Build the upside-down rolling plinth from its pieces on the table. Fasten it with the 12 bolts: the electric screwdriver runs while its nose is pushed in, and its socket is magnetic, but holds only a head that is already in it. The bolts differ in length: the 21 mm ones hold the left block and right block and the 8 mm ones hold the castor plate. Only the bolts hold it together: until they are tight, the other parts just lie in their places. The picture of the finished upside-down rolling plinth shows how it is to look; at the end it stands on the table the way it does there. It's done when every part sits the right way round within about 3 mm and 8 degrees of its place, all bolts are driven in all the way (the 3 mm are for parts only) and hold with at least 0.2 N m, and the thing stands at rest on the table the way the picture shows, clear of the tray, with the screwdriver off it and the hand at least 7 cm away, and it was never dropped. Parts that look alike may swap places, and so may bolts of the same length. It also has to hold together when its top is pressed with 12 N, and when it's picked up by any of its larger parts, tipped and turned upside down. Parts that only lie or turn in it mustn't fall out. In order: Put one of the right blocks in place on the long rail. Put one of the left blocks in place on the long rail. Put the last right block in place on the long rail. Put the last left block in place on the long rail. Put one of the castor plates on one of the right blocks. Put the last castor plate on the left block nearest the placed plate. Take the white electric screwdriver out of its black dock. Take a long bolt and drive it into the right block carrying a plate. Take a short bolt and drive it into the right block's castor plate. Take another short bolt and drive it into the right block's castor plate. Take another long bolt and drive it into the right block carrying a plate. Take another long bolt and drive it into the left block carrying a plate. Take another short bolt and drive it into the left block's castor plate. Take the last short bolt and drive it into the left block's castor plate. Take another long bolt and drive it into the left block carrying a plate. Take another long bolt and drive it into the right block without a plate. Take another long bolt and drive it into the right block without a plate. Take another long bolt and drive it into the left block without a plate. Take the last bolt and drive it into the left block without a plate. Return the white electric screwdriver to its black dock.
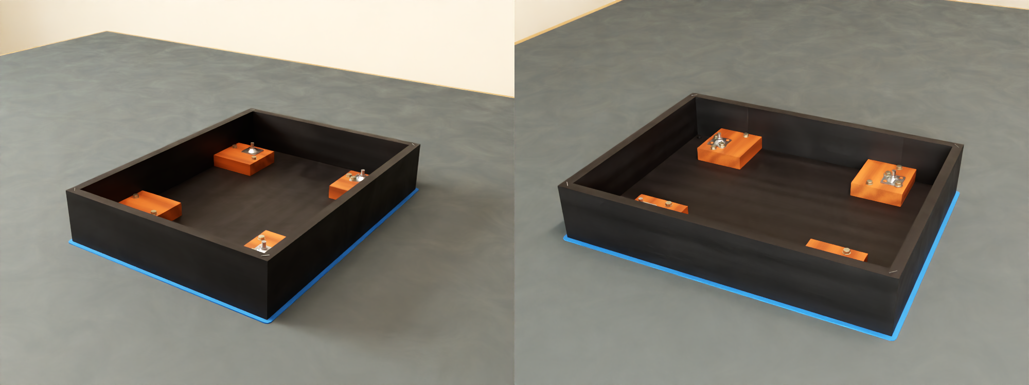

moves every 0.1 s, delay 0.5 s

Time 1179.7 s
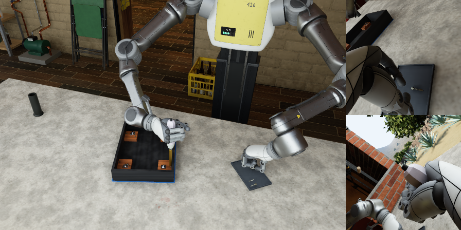C536 R517661453600496502502497400000t523566614i522545569m505544569r489540564e451637557 L578708448502600504584500445005t517465622i519434624m507453581r489456571e660626480

R500504501
Rm501503497
hold
L500500500
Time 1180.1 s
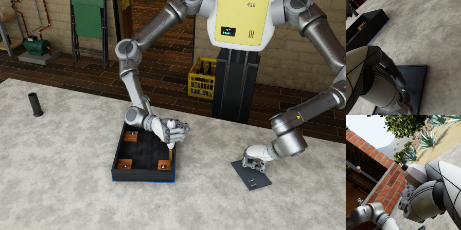C536 R517661453600497502502496400000t523566614i522545569m505544569r489540564e451637557 L580712452502600504584500445005t517465622i519434624m507453581r489456571e662629482

R500504501 Li499499499
L500501500
hold
Rm499503496 L500501501t500498500i500502501
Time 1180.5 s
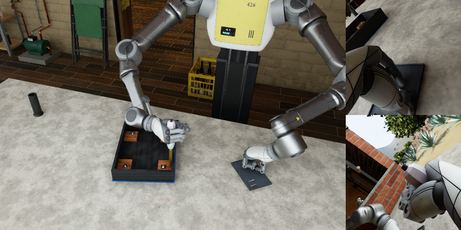C536 R517662453600497503502496400000t523566614i522545569m506544569r489540564e451637557 L580713452502600504584500445005t517465622i519434624m507453581r489456571e662629482

Lt501495500i500504501
R499504501
L501502500500500499500t501496500i501504501
Rm500503497 L501502500t500497499i500502499m500500499
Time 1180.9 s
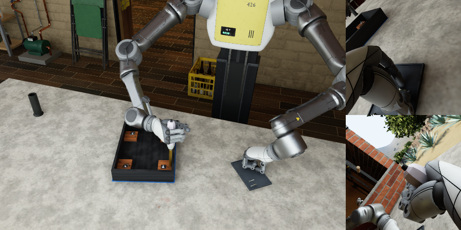C536 R517662453600497503502496400000t523566614i522545569m506544569r489540564e452637556 L580713451502600504584501445005t517465622i518434623m507453581r489456571e662629482

Lt501495498i501505498m500500497r500500497
R500504501 Li500504499m500500496
Lt500496499i500504499r500500497
L500500501t500498500i500501500m500500497r500500497
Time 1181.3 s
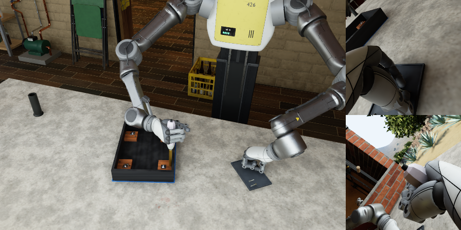C536 R517662453600497503502496400000t523566614i522545569m506543569r489540564e452637556 L580713452502600504584501445000t518460622i519437623m507453580r489456571e661629482

L500501501t500498500i500501500m500500497r500500497
Rr498507494 Lt500498500m500500497r500500497
R500504501 L500502501t500498500m500500497r500499498
Lt500498500m500500497r500499498
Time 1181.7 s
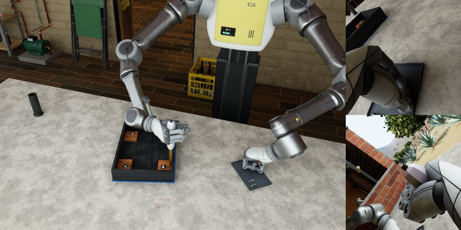C536 R517662453600497502502496400000t523566614i522545569m506543569r489540564e452637556 L580713451503600504584500445000t519456621i520442622m507453577r489456568e661629482

Lt500498500r500499499
R500504501 Lt500498500r500499499
Rr500507493 Lt500498500
Lt500498500
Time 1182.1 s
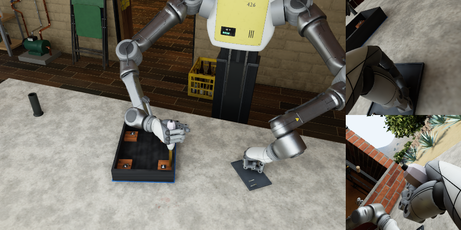C536 R517662453600497502502496400000t523566614i522545569m506543569r489540564e452637556 L580713451503600504584500445000t519456621i520442622m507453574r489456565e661629482

Lt500498500e499538519
L500499501t500498500
L503493502i500502500
L501486500
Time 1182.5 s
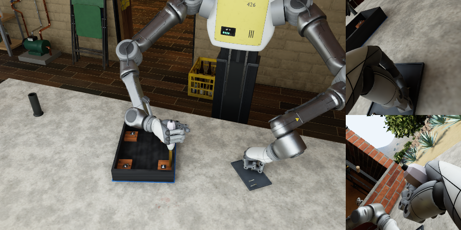C536 R517662453600497502502496400000t523566614i522545569m506543569r489540564e452637556 L580713451503600504584500445000t519455621i520442622m507453571r489455563e661629482

R499504502 L500483500t500498499
L499485501t500497499i500502499m500499500
L500491501t500497499
R500504501 Lt500497499
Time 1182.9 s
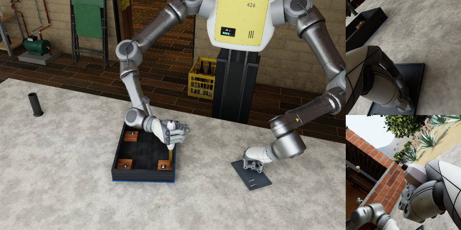C536 R517662453600497502502496400000t523566614i522545569m506543569r489540564e452638556 L580713451503600504584500445000t519455621i520442622m507453571r489455563e662638486

L500499500t500497499
Ri501507494 Lt500497499i501503499
Lt500497499
Lt500497499
